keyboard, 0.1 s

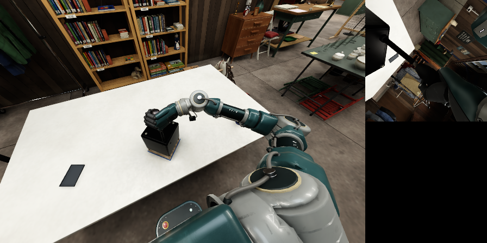R -154 371 311, -94 11 33, -31 16 -94, 0, tips 37 65 102, 19 35 72, 5 34 71, -9 30 68, -20 28 66. Base. Head -25 52. Camera 715, 0 79 61, 100 0 0

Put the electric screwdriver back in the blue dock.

> r3
